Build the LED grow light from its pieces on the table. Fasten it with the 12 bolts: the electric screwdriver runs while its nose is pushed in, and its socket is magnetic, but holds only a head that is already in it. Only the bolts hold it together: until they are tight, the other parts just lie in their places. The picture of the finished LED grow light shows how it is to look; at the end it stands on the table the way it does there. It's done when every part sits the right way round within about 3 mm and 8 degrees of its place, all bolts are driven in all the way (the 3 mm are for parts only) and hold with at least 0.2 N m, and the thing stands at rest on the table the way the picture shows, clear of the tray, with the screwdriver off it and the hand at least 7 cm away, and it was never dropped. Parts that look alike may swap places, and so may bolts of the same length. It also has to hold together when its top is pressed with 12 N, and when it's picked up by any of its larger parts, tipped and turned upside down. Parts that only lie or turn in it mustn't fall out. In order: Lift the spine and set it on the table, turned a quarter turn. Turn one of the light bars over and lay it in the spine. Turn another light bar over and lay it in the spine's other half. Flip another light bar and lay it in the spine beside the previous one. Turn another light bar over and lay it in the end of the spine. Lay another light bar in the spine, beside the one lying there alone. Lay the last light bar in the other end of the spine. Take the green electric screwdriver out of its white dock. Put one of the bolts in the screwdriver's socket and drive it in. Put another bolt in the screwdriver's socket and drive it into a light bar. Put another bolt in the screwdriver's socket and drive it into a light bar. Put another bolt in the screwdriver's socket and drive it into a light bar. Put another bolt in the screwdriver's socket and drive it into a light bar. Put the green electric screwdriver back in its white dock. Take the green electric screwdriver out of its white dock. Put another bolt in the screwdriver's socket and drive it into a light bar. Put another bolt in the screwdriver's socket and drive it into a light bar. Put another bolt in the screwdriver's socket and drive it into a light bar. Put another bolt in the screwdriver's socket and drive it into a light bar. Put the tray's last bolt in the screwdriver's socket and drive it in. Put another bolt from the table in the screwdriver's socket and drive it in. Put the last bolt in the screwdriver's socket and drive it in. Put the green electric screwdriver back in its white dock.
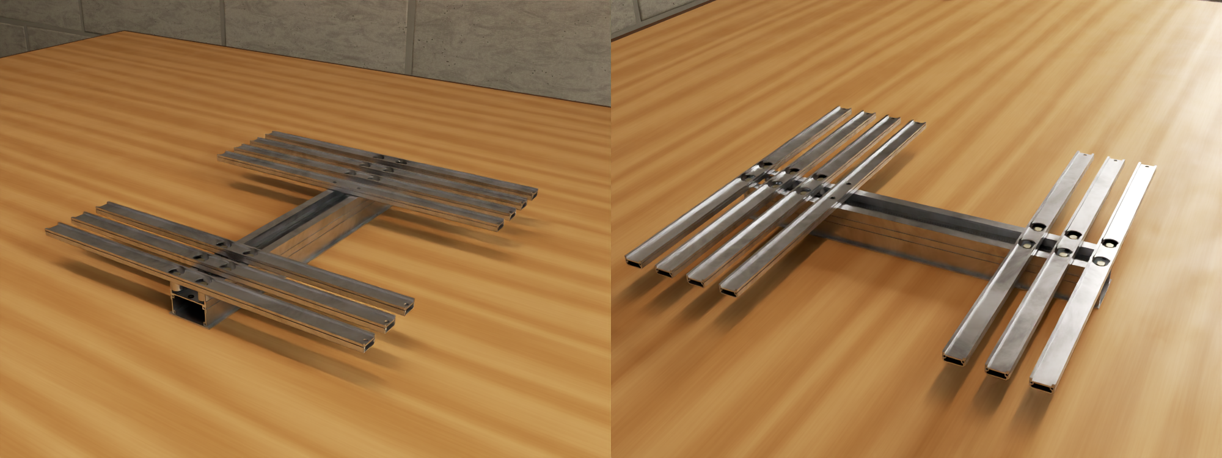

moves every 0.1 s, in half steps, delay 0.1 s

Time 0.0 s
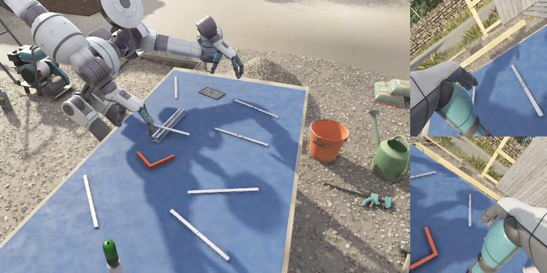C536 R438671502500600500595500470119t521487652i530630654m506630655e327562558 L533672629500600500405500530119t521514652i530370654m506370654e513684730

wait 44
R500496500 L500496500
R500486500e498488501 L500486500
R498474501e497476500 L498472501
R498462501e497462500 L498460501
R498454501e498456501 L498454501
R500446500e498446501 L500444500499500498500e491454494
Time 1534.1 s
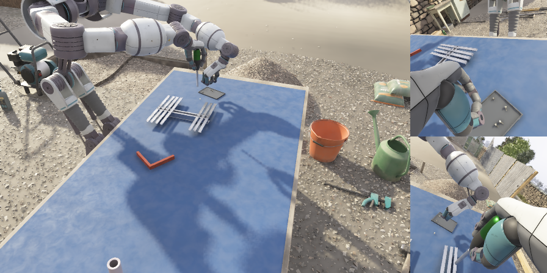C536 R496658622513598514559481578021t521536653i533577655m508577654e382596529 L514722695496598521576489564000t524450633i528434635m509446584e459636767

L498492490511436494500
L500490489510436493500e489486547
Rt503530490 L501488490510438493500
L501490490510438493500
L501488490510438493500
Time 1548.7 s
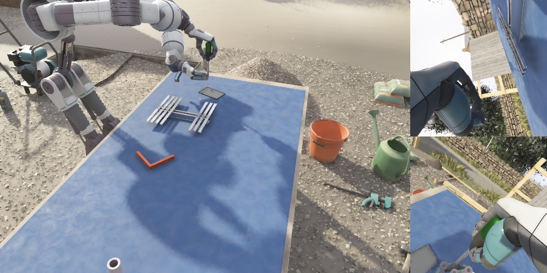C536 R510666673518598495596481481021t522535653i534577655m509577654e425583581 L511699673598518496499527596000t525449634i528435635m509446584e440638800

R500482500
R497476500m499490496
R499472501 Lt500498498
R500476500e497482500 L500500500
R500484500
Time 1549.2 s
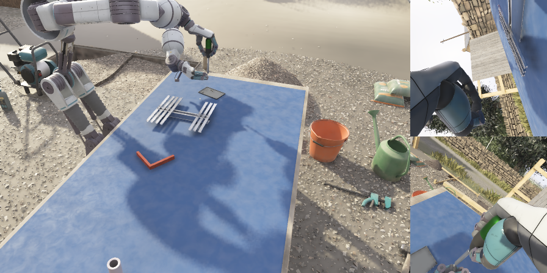C536 R510661673518598495596481481021t522535653i534577655m508576654e424581581 L511699673598518496499527596000t524450633i528435635m509446584e440638800

Rm500491496
hold
Lt500497499
hold
hold
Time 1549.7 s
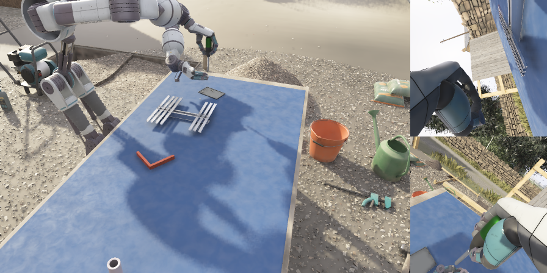C536 R510660673518598495596481481021t522535653i534577655m508576654e424580581 L512699673598518496499527596000t524450633i528435634m509446584e440639800

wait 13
Rt504529490
hold
hold
hold
hold
hold
hold
hold
hold
R500502500t503529490
R500506500i497482493
R499516501
R499520501500500497500
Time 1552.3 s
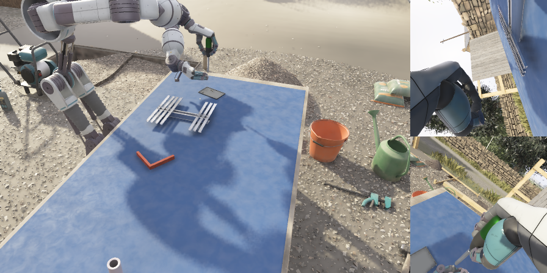C536 R510661673518598495596481481021t521535653i534577655m508576654e424581581 L511699673598518496499527596000t524449633i528435635m509446584e441639800

R497522500t504529490
R499514499
R500508500t504530490m500490496
R500502500
hold
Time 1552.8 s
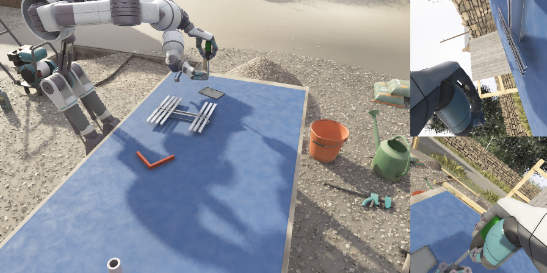C536 R510665673519598495596480481021t521535653i534577655m508576654e425584581 L512699673598518496499527596000t524449633i528435635m509446584e441639800

Lt501497498
Rt504529490
hold
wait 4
Li500501500
R500500500
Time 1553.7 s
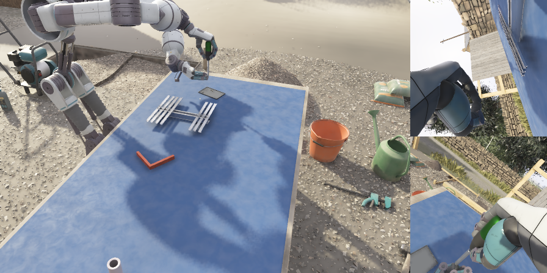C536 R510666673519598495596480481021t521535653i534577655m509576654e425584581 L512699673598518496499527596000t524449633i528435634m509446584e441639800

hold
hold
R500498500t505529490
hold
R500500500
